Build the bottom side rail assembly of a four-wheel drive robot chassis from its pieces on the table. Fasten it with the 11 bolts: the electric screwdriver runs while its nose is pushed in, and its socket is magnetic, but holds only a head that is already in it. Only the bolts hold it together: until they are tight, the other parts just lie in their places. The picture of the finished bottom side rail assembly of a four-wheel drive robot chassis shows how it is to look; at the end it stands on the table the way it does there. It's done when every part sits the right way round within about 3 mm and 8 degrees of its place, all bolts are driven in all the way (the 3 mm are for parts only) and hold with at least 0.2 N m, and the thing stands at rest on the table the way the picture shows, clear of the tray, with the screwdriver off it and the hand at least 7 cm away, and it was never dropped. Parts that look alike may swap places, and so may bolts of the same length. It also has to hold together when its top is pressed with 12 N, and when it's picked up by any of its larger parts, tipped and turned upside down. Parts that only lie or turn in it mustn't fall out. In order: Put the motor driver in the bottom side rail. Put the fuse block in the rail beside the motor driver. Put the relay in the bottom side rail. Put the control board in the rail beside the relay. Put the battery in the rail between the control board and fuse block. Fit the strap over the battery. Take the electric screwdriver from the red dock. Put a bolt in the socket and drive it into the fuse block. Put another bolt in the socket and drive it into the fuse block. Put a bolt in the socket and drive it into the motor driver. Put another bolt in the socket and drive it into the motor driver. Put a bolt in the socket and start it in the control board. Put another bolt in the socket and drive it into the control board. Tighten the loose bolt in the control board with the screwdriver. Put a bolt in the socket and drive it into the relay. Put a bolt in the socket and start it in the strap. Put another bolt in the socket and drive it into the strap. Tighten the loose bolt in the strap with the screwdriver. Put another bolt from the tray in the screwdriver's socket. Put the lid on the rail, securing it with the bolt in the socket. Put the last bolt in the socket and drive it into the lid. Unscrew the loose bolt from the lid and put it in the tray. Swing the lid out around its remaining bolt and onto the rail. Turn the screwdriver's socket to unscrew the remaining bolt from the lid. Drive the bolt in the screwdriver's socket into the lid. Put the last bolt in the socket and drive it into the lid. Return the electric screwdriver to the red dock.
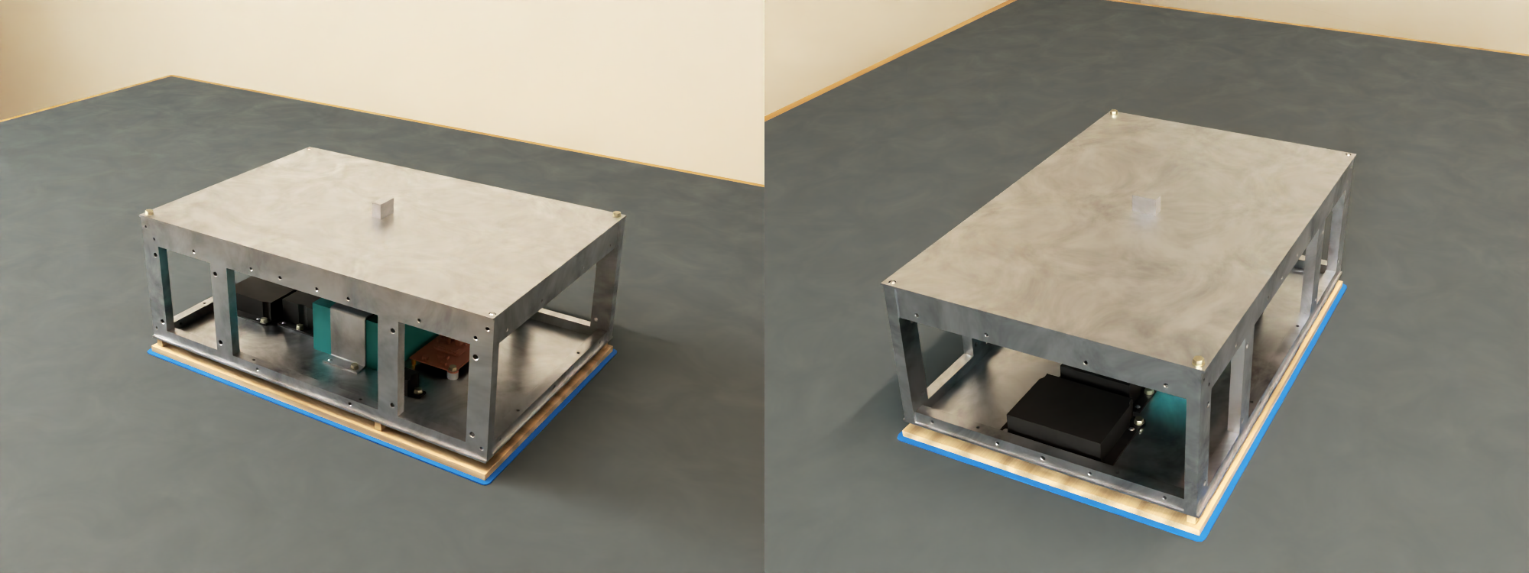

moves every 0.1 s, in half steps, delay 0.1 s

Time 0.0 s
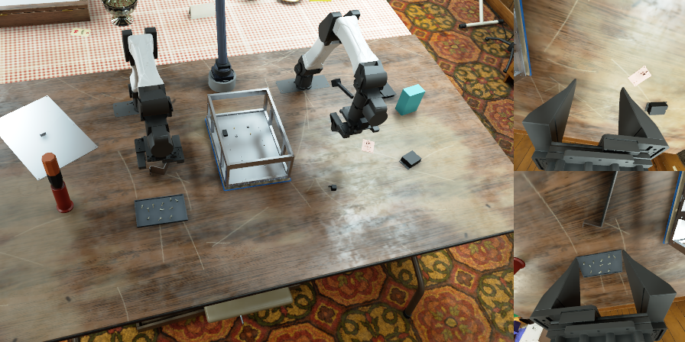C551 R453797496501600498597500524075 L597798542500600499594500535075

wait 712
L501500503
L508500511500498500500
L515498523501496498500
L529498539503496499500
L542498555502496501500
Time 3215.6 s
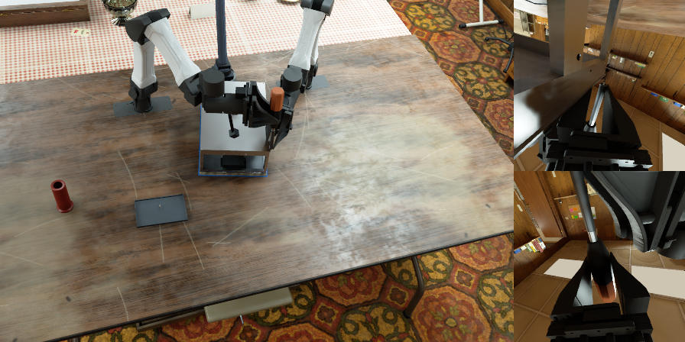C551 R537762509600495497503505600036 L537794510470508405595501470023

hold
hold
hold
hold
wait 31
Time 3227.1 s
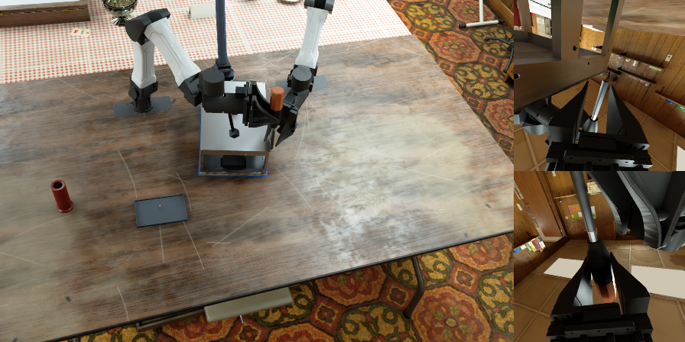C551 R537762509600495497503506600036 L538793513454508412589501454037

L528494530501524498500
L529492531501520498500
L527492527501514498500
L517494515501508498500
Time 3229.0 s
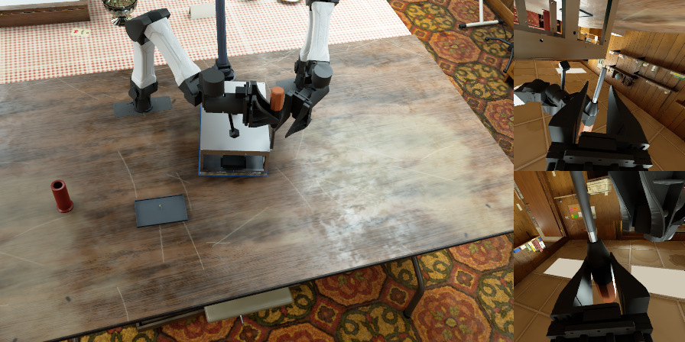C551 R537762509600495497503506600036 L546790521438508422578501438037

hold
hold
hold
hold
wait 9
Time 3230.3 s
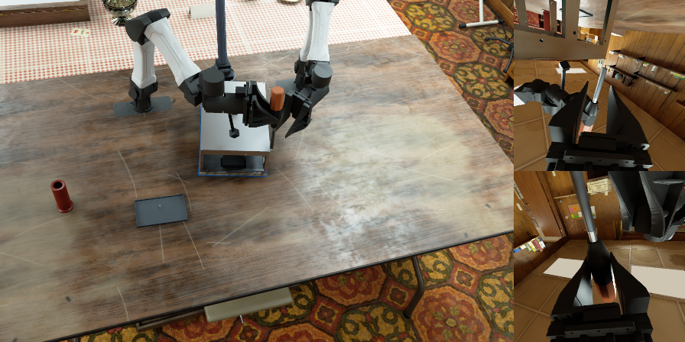C551 R537762509600495497503506600036 L546790521438508422578501438037

hold
hold
hold
hold
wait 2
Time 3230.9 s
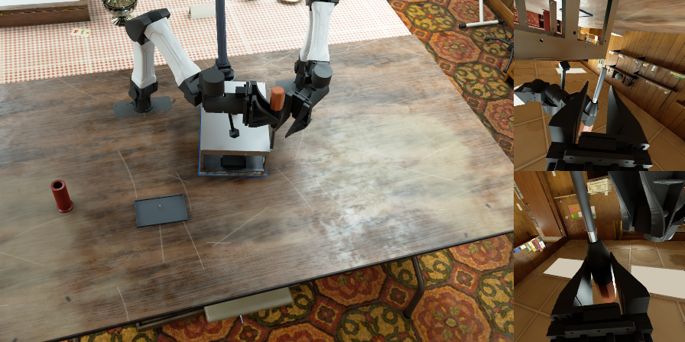C551 R537762509600495497503506600036 L546790521438508422578501438037

hold
hold
hold
hold
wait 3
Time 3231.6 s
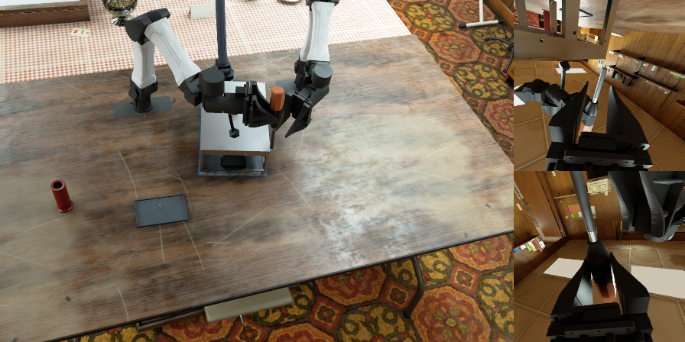C551 R537762509600495497503506600036 L546790521438508422578501438037

hold
hold
hold
hold
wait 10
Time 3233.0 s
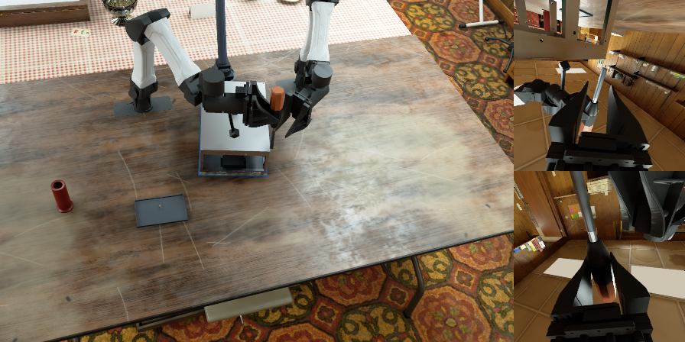C551 R537762509600495497503506600036 L546790521438508422578501438037

hold
hold
hold
hold
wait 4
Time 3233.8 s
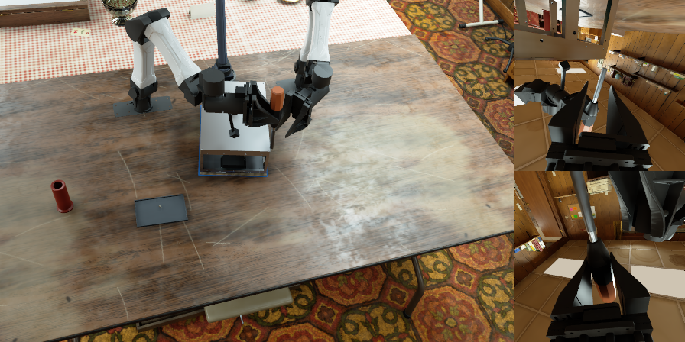C551 R537762509600495497503506600036 L546790521438508422578501438037

hold
hold
hold
hold
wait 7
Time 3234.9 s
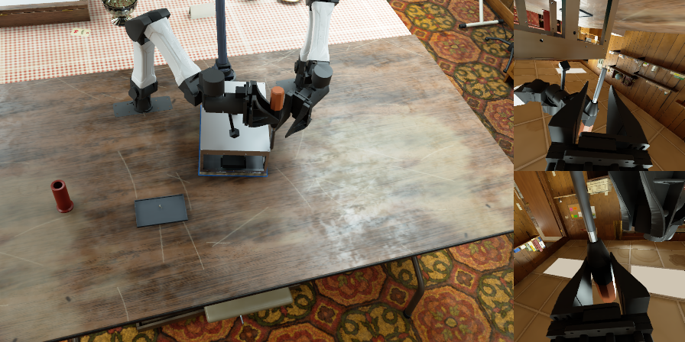C551 R537762509600495497503506600036 L546790521438508422578501438037

hold
hold
hold
hold
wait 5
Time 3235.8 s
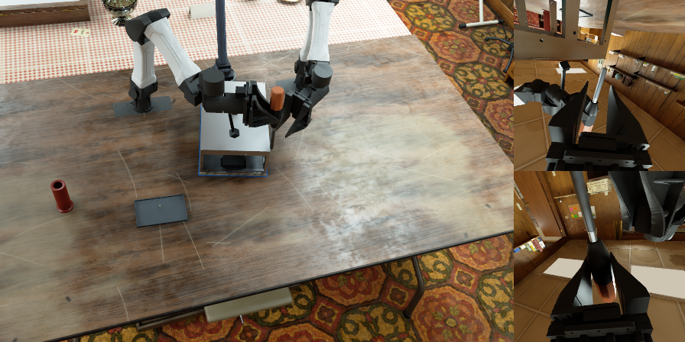C551 R537762509600495497503506600036 L546790521438508422578501438037

hold
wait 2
L496496504
L488492510504500502500
R502456496 L482480518510500503500
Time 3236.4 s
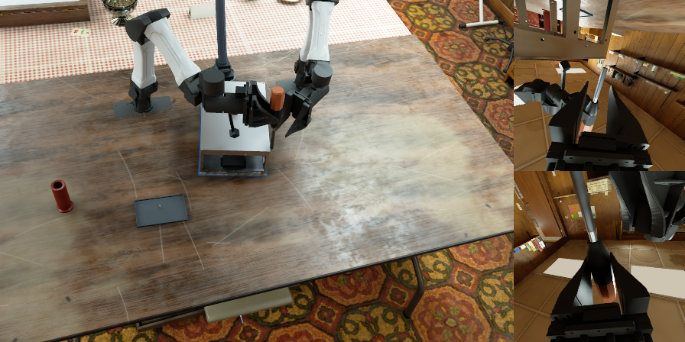C551 R537762509600495497503506600036 L546790521438508422579501438037

R502450496 L478468527513500505500
R500444500 L477454537515500501500
R497442505 L477448546516500499500
R493440519 L478442552518500496500
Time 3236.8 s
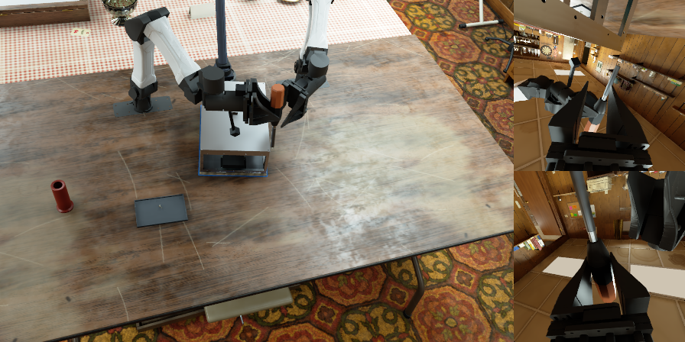C551 R537759509600494497504507600036 L542783527438514423578507438037

R489442535488502492500 L480440553517502493505
R479448554490502493500 L482436554514502489500
R469456570493504492500 L486428555512502486505
R460464583496504491500 L486422558510500485500
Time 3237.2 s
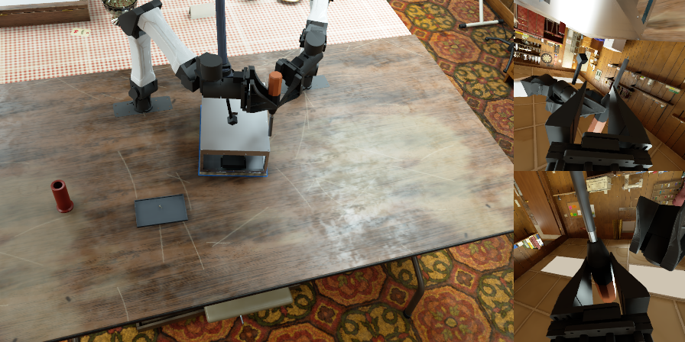C551 R534754517600495496504508600036 L538771537438525425578509438043

R456470592496506491500 L485420560508498484506
R450474594497506492500 L484418559505498485500
R448476590498506490500 L483418556503496486500
R450478582499504488500 L477422554498496490500
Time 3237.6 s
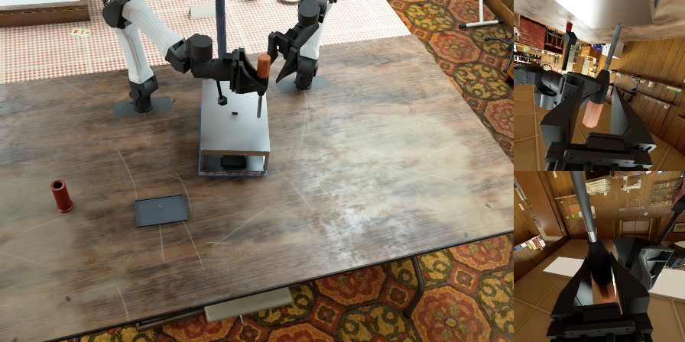C551 R527754533600496494507505600036 L535757546441533427579505439049

R455478571497504487500 L470430550496496496500
R465476556496504487500 L464444545496498500500
R478474540 L463456537494500504500
R488472523494502486500 L467472530495500506500
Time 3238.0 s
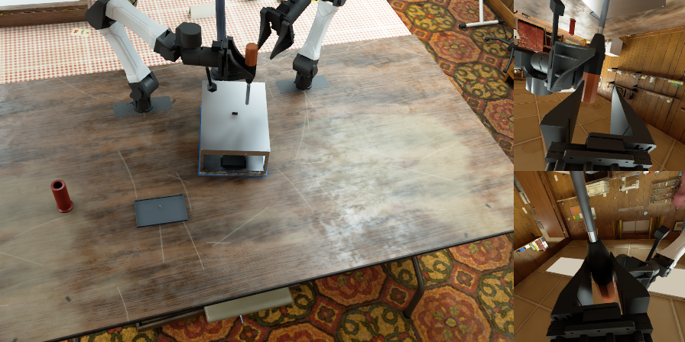C551 R518756549600497492509502600036 L528743557444534425580499440049

L473484522496500507500
L484492514
L493496505
hold
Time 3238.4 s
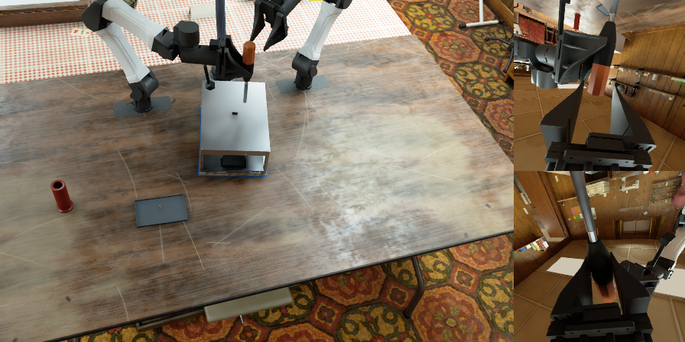C551 R516757551600497491509502600036 L524741561442531424580500440049

hold
L500498500499500502500
hold
hold
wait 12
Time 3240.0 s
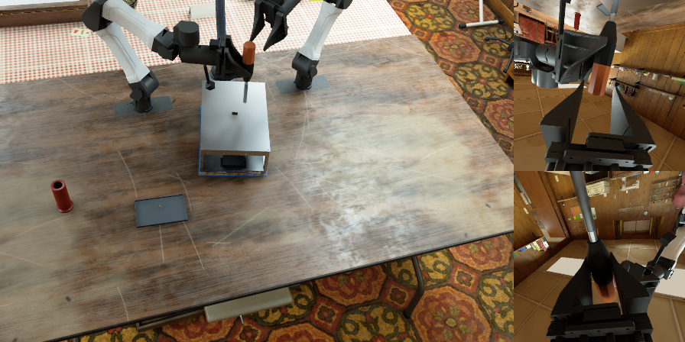C551 R516757551600497491509502600036 L524741561442530424580500439049

hold
hold
hold
hold
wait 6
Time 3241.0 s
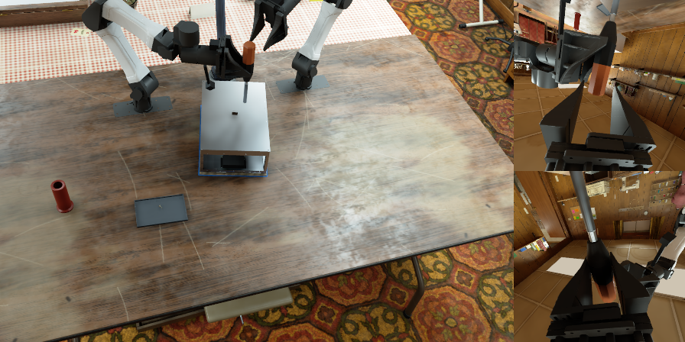C551 R516757551600497491509502600036 L524741561442530424580500439049

hold
hold
hold
hold
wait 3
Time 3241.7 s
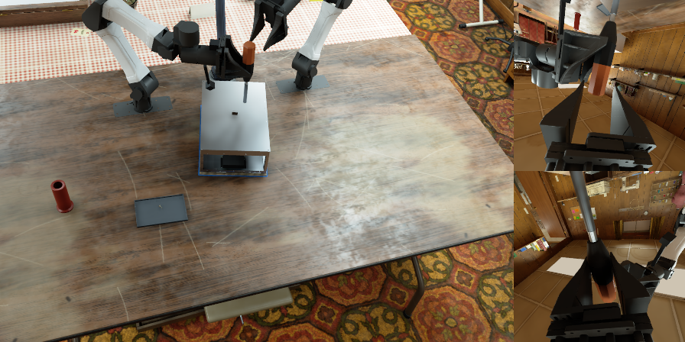C551 R516757551600497491509502600036 L524741561442530424580500439049

hold
hold
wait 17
L497498496
L496498496498500499500
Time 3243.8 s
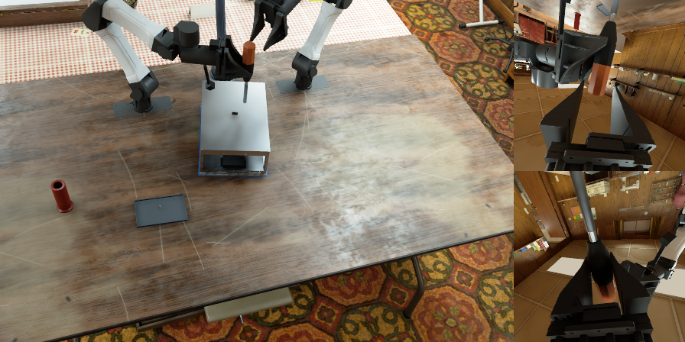C551 R516757551600497491509502600036 L524741561442530424580500440049

L491498491496500498500
L487500482
L480504474496500500500
L475508470496500500500
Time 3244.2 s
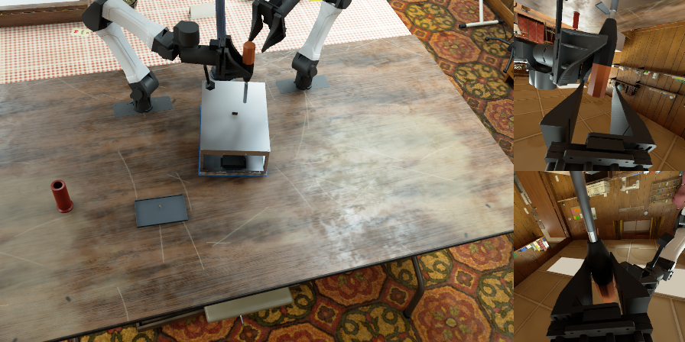C551 R516757551600497491509502600036 L522741558443530424580499440049

L474510467
L474510467
L476510472
L483508480
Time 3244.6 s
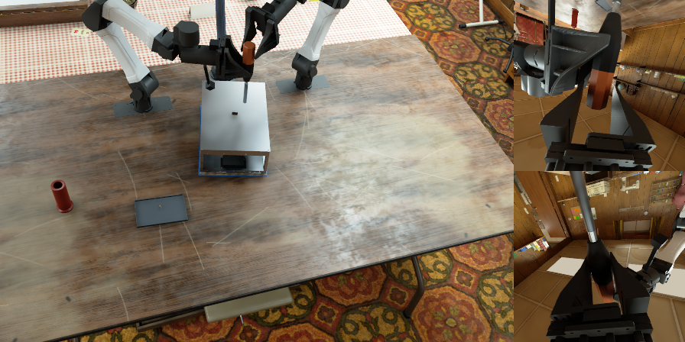C551 R516757551600497491509502600036 L517743552443529423580498440049

L491504487
hold
hold
L500500500498500499460
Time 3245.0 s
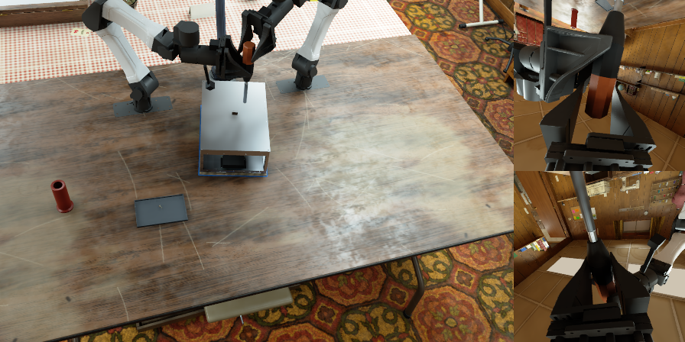C551 R516757551600497491509502600036 L515744550443529423580498440049

L500498500498500499460
L501498498500500500462
hold
hold
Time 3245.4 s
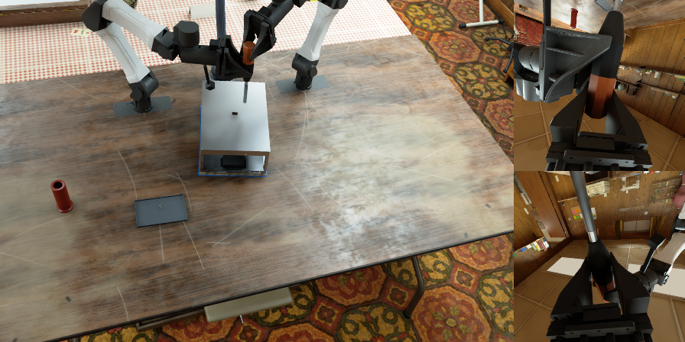C551 R516757551600497491509501600036 L515744550443529423580497440034

hold
hold
hold
hold
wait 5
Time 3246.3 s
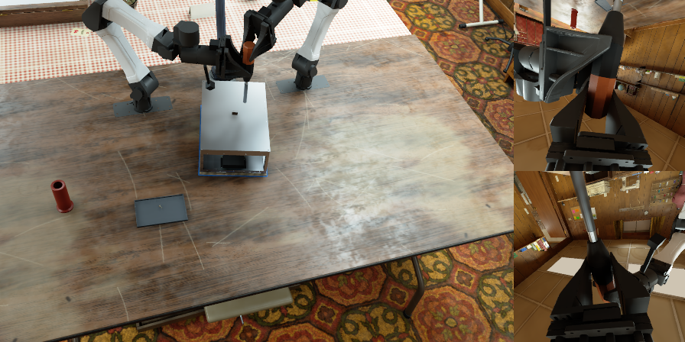C551 R516757551600497491509501600036 L515744550443529423580497440034

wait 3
R501468498493502487500 L498494499497500501500
R500478500496502491500 L496486498494500504500
R498488499498500495500 L496476496492500507500
R498496499501500498500 L496468491488500510500
R497500501500500500500 L494464490
R499500502 L493464492488500510500
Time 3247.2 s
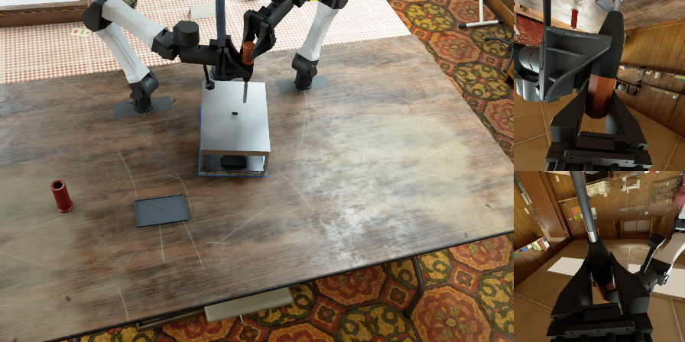C551 R516758551599497490510501600036 L515744550443529423580497439034

R499500502501500498515
hold
hold
hold
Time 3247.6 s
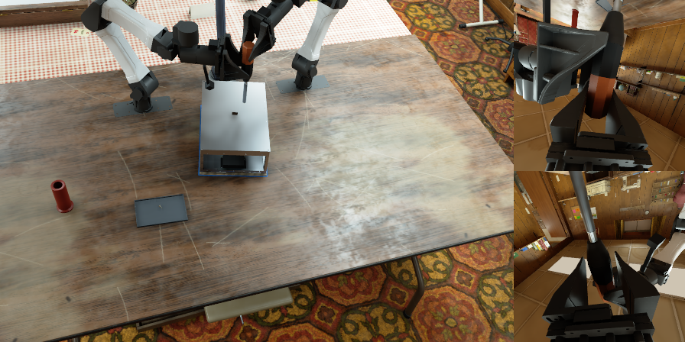C551 R516758551599497490510501599051 L515744550442529424579497439034

hold
hold
hold
hold
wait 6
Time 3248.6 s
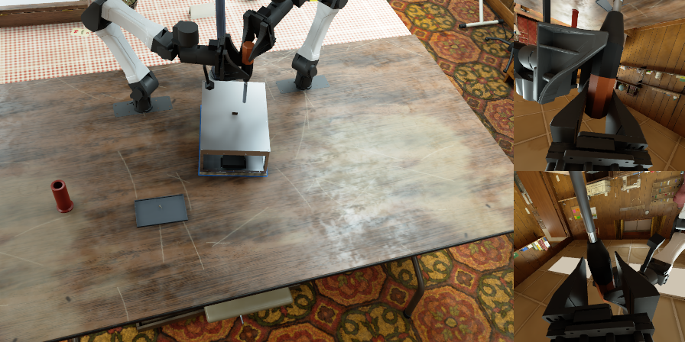C551 R516758551599497490510501599051 L515744550442529424579497439034

R497500501
R493498501500500500500
R483498503
R471500503
R462500503
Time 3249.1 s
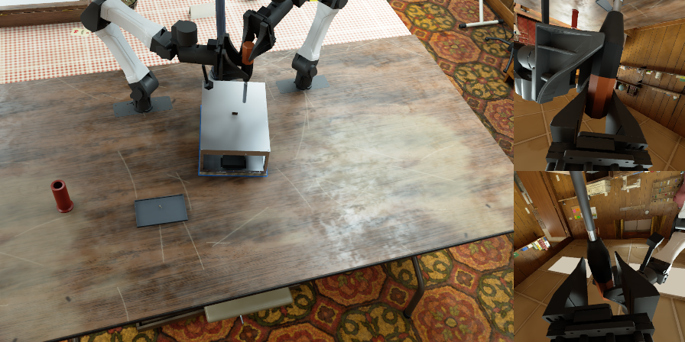C551 R514757551599496490510501599051 L515744550442529424579497439034

R453500503
R453500503
R457502505500500500500
R466504505
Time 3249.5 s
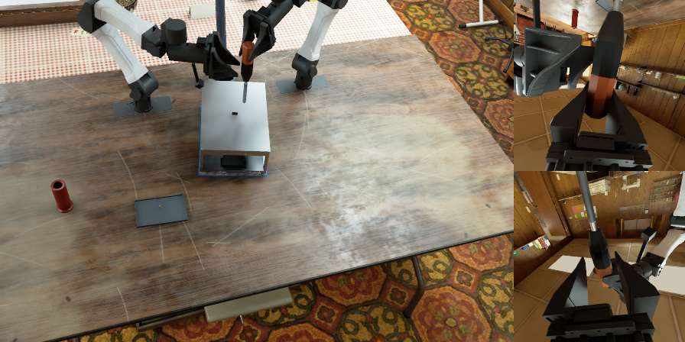C551 R506757551599496490510502599051 L515744550442529424579497439034

R475504505
R485504504
hold
hold
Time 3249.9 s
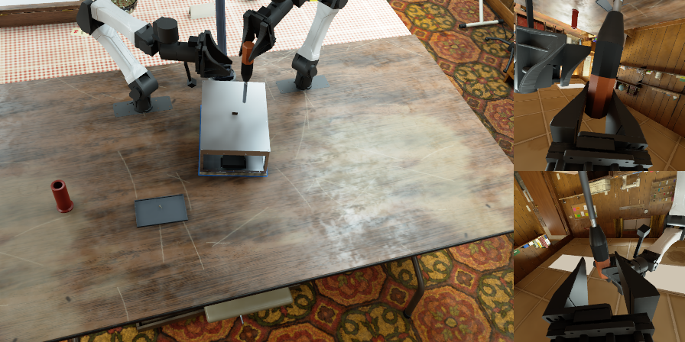C551 R501757552599496490510502599051 L515744550442529424579497439034

hold
hold
hold
hold
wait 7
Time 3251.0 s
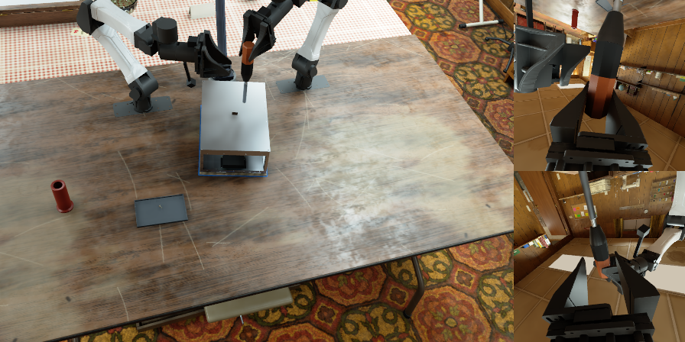C551 R501757552599496490510502599051 L515744550442529424579497439034

hold
hold
hold
hold
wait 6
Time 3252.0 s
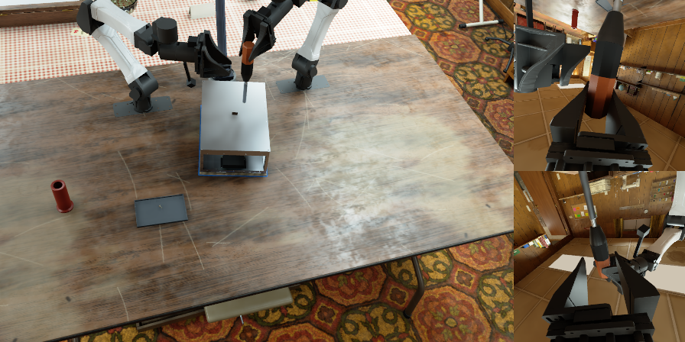C551 R501757552599496490510502599051 L515744550442529424579497439034

hold
hold
hold
hold
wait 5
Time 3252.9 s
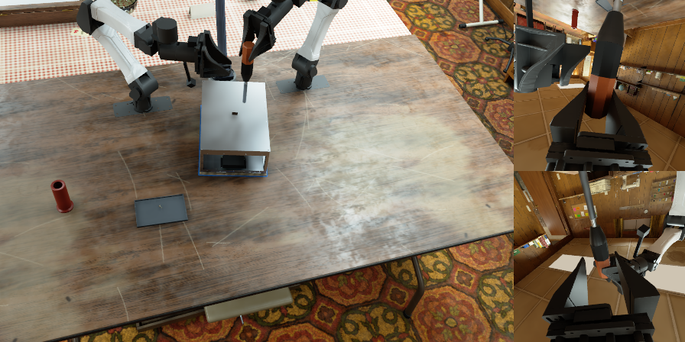C551 R501757552599496490510502599051 L515744550442529424579497439034

hold
hold
hold
hold
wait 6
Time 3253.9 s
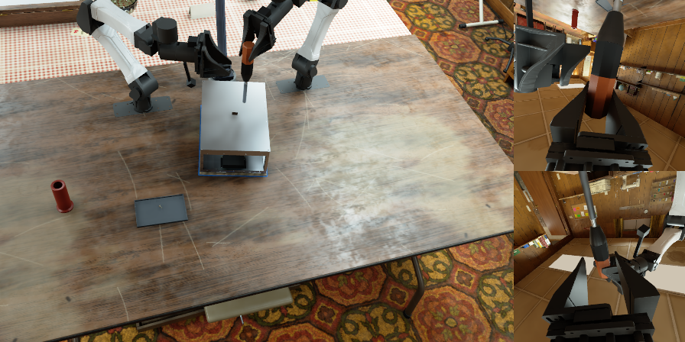C551 R501757552599496490510502599051 L515744550442529424579497439034

hold
hold
hold
hold
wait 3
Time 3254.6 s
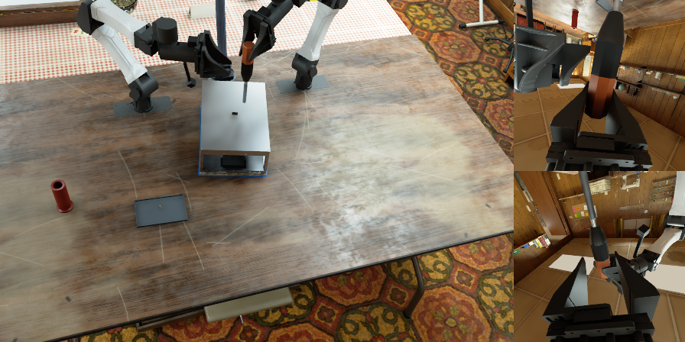C551 R501757552599496490510502599051 L515744550442529424579497439034

hold
hold
hold
hold
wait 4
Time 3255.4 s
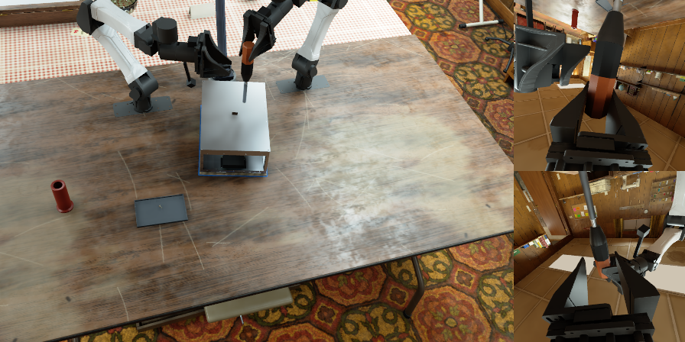C551 R501757552599496490510502599051 L515744550442529424579497439034

hold
hold
hold
hold
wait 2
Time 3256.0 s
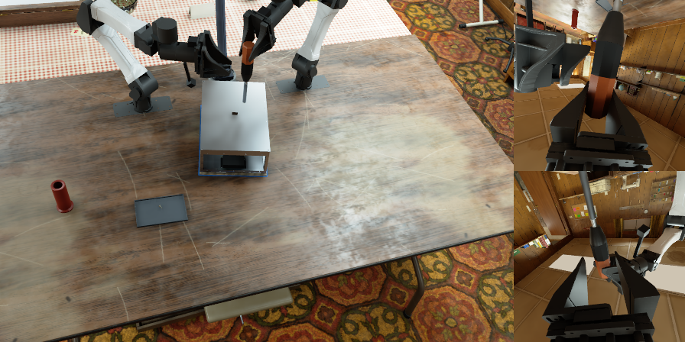C551 R501757552599496490510502599051 L515744550442529424579497439034

hold
hold
hold
hold
hold
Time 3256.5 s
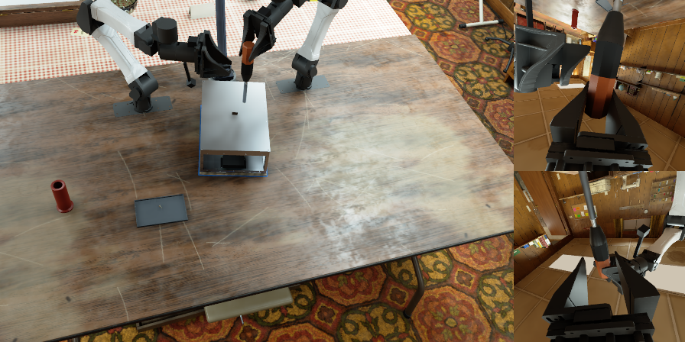C551 R501757552599496490510502599051 L515744550442529424579497439034

hold
hold
hold
hold
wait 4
